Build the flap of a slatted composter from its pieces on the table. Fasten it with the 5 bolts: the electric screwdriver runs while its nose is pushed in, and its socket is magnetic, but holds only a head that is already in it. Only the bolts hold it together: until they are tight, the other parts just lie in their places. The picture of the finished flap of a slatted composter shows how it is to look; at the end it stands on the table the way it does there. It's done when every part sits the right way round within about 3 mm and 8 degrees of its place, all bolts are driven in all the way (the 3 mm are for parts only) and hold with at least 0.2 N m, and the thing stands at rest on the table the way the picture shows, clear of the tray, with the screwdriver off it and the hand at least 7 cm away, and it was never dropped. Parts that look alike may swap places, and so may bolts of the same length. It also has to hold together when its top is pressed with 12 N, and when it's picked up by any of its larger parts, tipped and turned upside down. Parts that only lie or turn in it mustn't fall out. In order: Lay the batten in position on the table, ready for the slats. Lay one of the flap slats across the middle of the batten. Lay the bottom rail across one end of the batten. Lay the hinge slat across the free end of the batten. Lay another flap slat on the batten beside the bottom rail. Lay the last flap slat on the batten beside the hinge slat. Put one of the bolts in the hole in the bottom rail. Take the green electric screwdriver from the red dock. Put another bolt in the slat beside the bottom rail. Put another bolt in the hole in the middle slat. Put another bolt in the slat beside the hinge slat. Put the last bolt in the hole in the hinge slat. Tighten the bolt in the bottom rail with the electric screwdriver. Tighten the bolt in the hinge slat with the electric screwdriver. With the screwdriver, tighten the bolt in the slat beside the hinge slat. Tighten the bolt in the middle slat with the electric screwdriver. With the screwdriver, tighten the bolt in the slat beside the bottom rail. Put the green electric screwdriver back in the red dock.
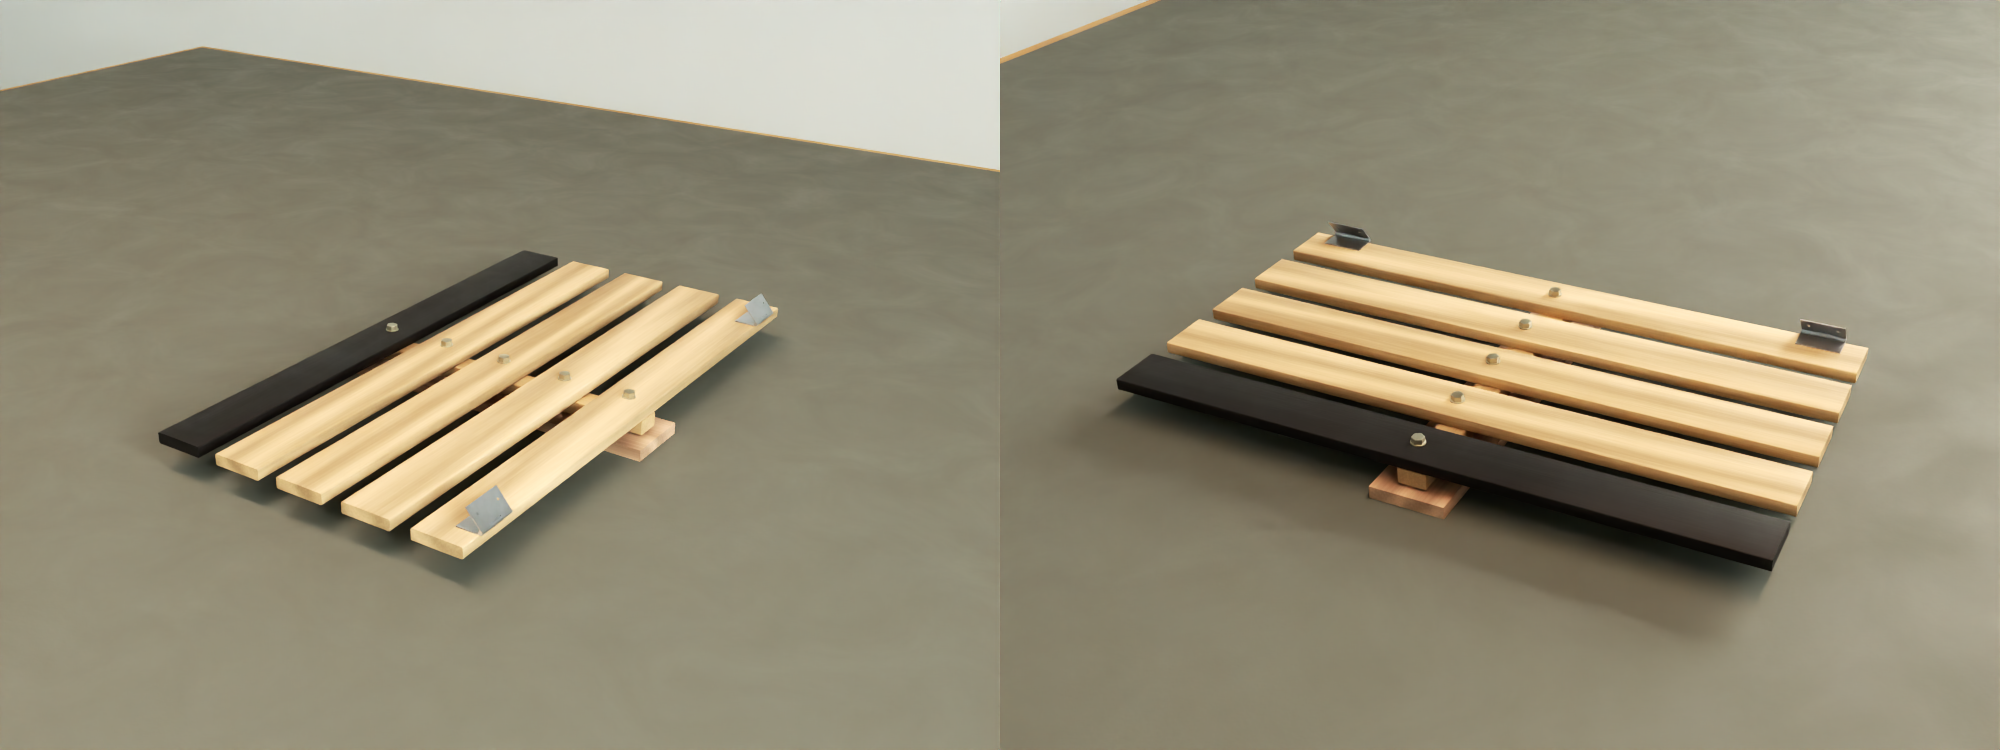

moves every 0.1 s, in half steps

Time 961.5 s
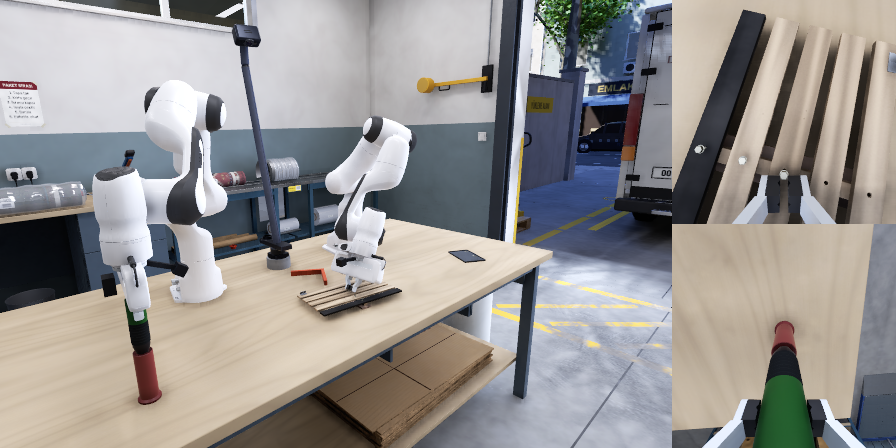C514 R395592438499600501555501416037e394485543 L508635560466587463426500568007e552509639

hold
hold
hold
hold
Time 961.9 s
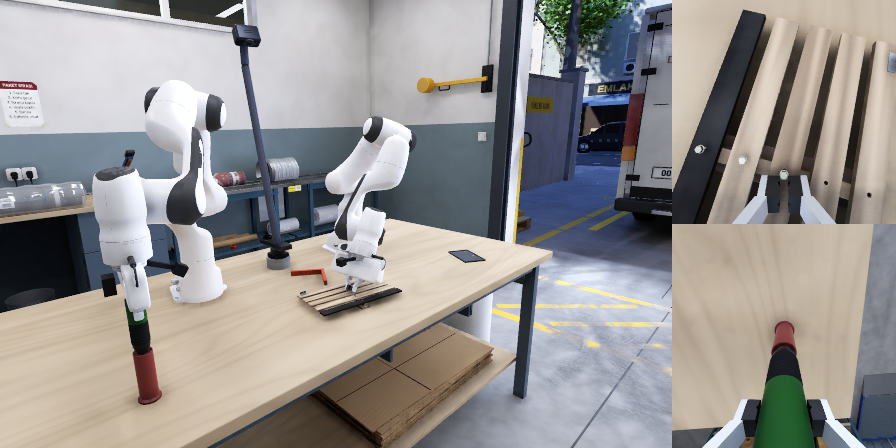C514 R395592438499600501555501416037e394485543 L508635560466587463426500568007e552510639

hold
hold
hold
hold
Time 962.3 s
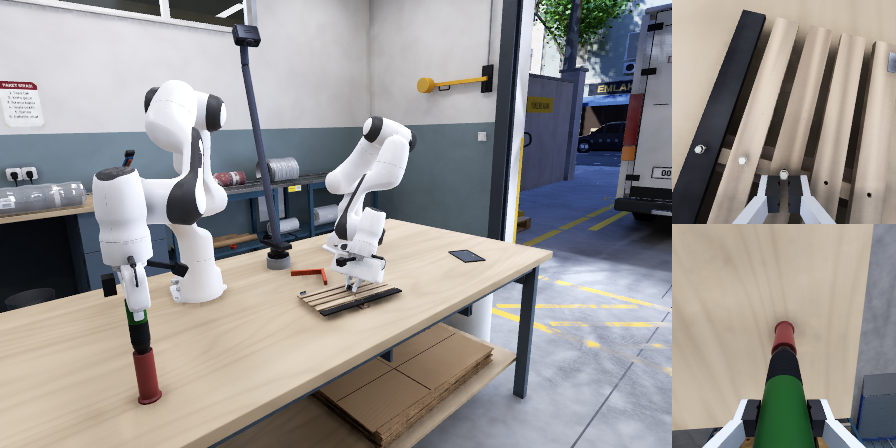C514 R395592438499600501555501416037e394485543 L508635560466587463426500568007e552509639

hold
hold
hold
hold
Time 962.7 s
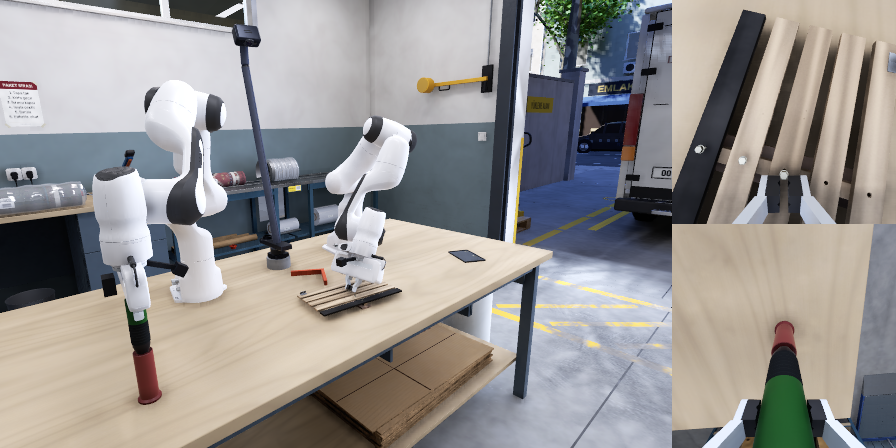C514 R395592438499600501555501416037e394485543 L508635560466587463426500568007e552509639

hold
hold
hold
hold
hold
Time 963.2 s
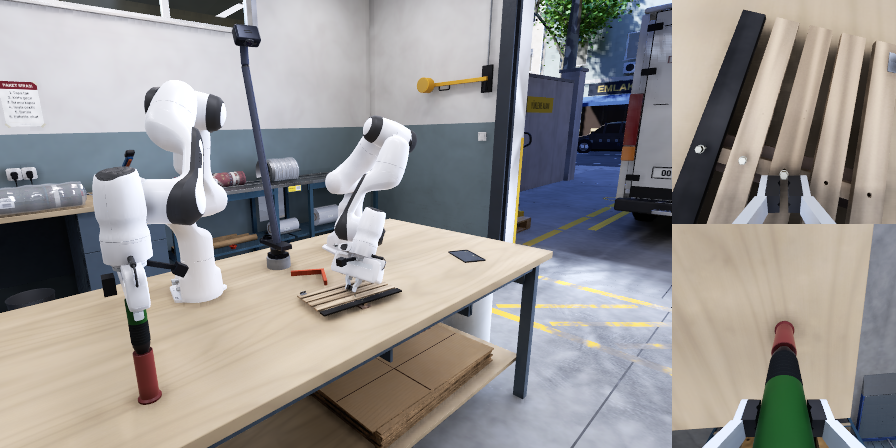C514 R395592438499600501555501416037e394485543 L508635560466587463426500568007e552509639

hold
hold
hold
hold
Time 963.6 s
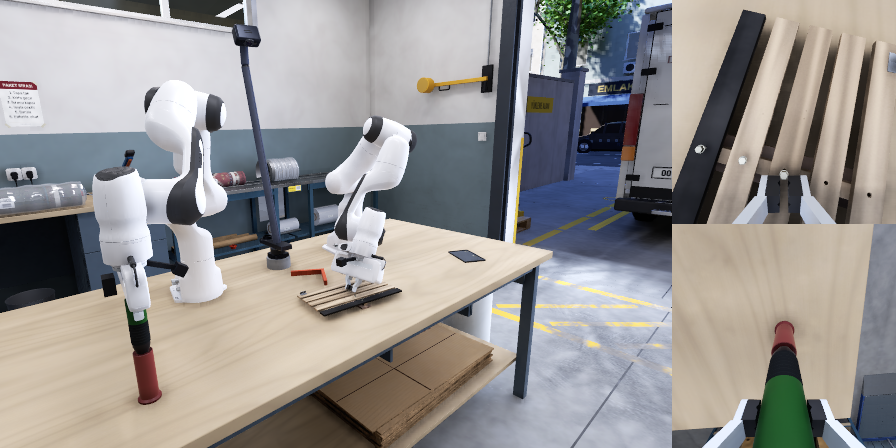C514 R395592438499600501555501416037e394485543 L508635560466587463426500568007e552509639

hold
hold
hold
hold
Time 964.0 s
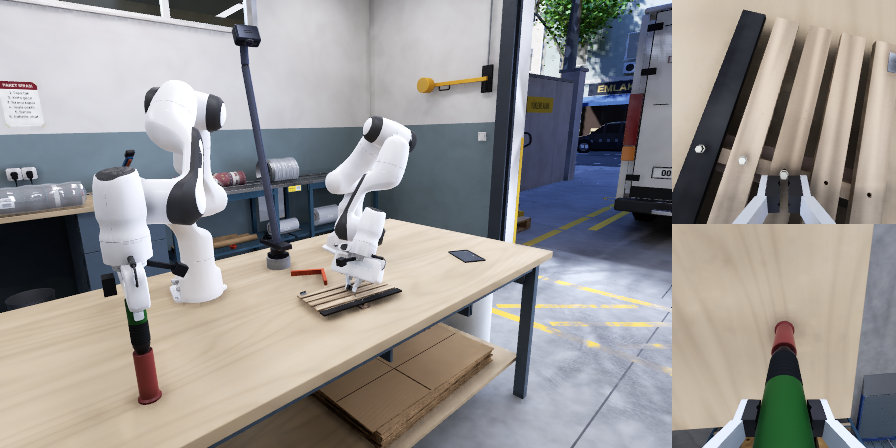C514 R395592438499600501555501416037e394485543 L508635560466587463426500568007e552509639

hold
hold
hold
hold
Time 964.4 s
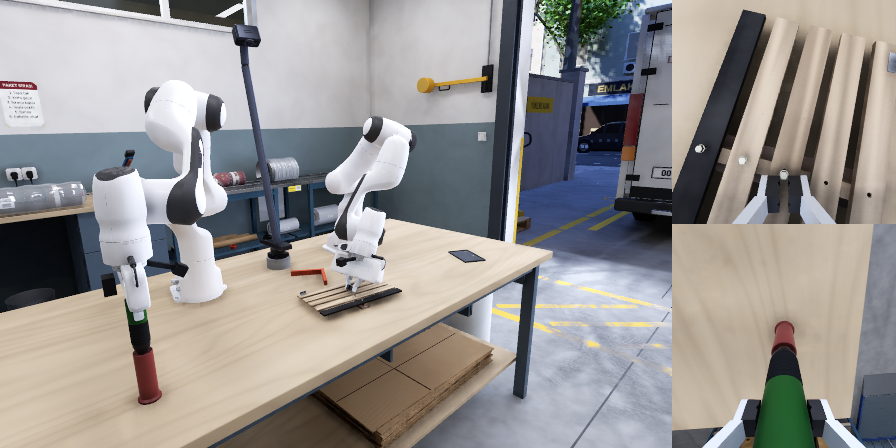C514 R395592438499600501555501416037e394485543 L508635560466587463426500568007e552509639

hold
hold
hold
hold
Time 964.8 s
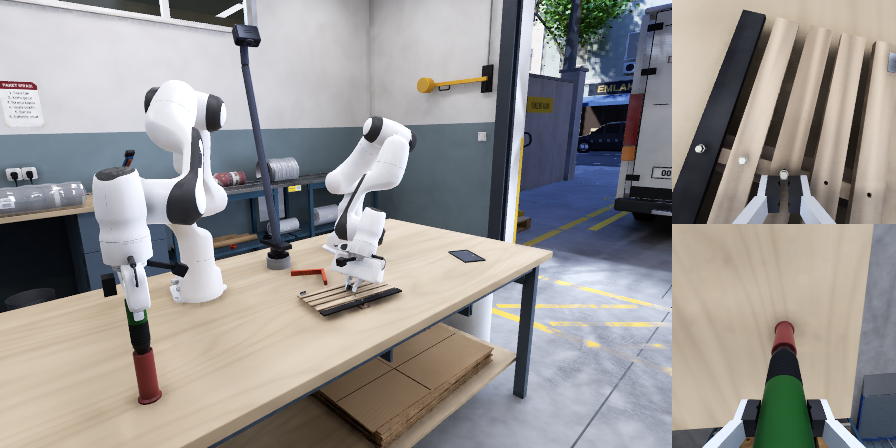C514 R395592438499600501555501416037e394485543 L508635560466587463426500568007e552509639

hold
hold
hold
hold
hold
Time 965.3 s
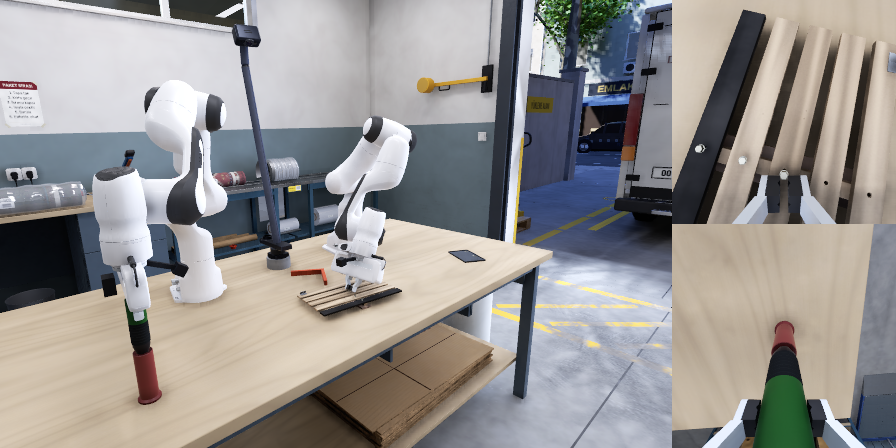C514 R395592438499600501555501416037e394485543 L508635560466587463426500568007e552509639

hold
hold
hold
hold
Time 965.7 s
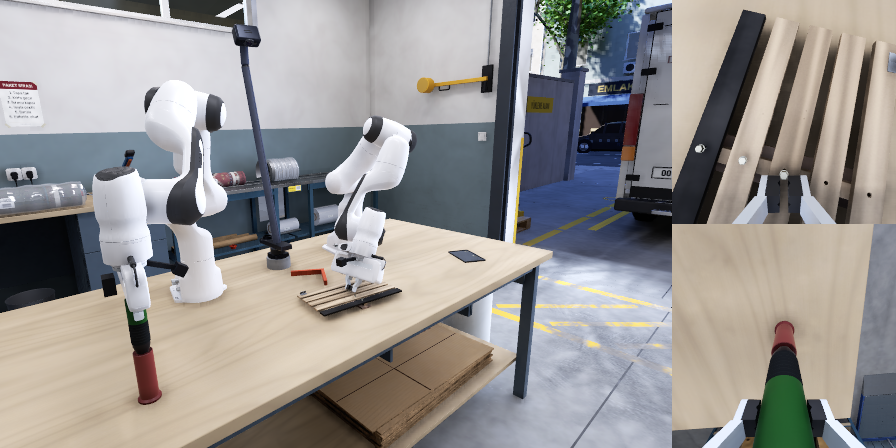C514 R395592438499600501555501416037e394485543 L508635560466587463426500568007e552509639

hold
hold
hold
hold
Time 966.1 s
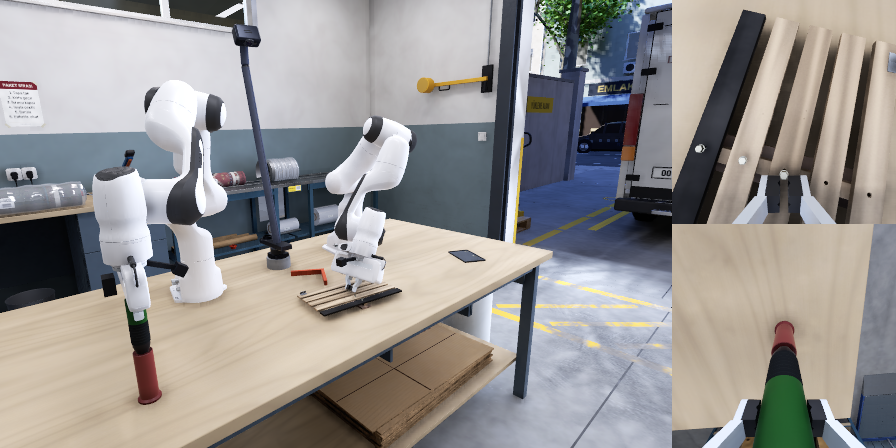C514 R395592438499600501555501416037e394485543 L508635560466587463426500568007e552509639

hold
hold
hold
hold
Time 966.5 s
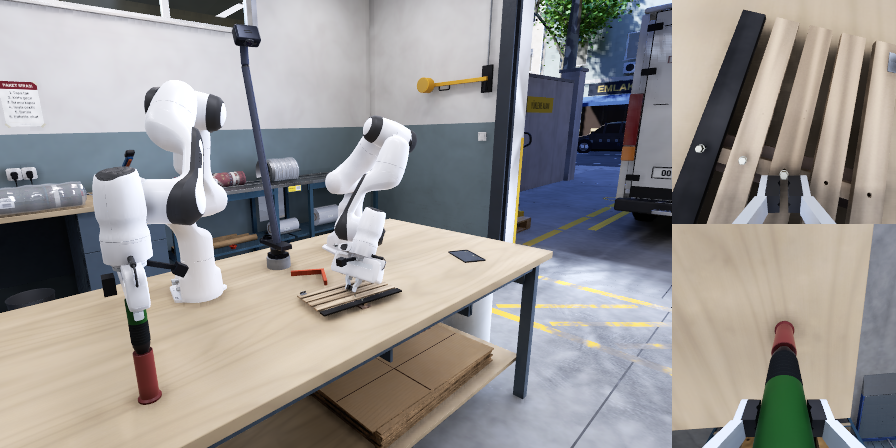C514 R395592438499600501555501416037e394485543 L508635560466587463426500568007e552509639

hold
hold
hold
hold
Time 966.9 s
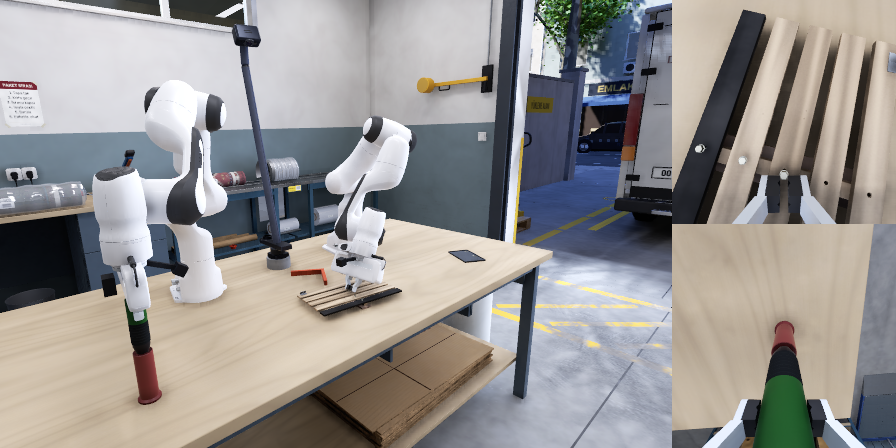C514 R395592438499600501555501416037e394485543 L508635560466587463426500568007e552509639

hold
hold
hold
hold
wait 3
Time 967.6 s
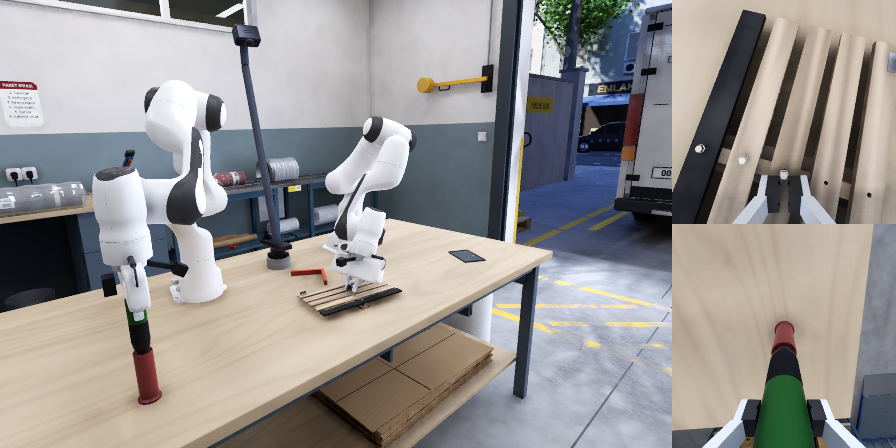C514 R395592438499600501555501416037e394485543 L508635560466587463426500568007e552509639

hold
hold
hold
hold
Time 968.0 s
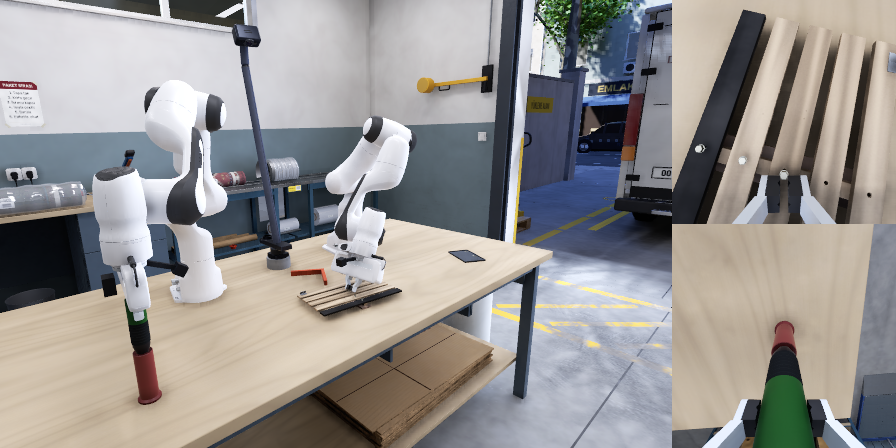C514 R395592438499600501555501416037e394485543 L508635560466587463426500568007e552509639

hold
hold
hold
hold
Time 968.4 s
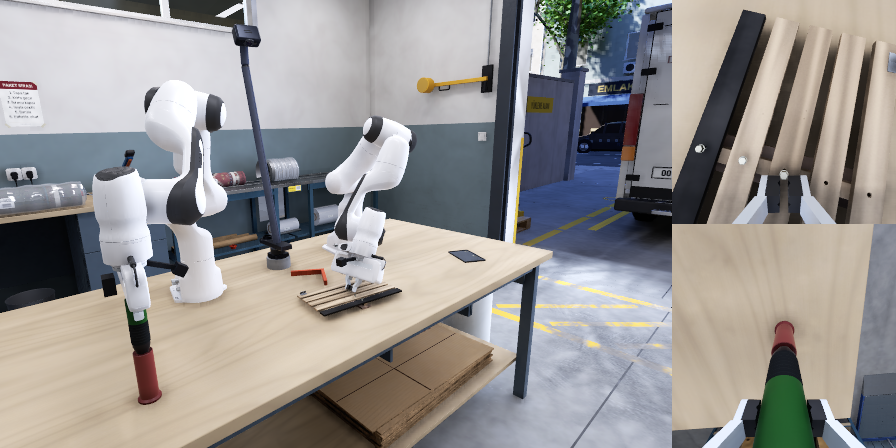C514 R395592438499600501555501416037e394485543 L508635560466587463426500568007e552509639

L500500500500500500514
L500500500500500500509
hold
hold
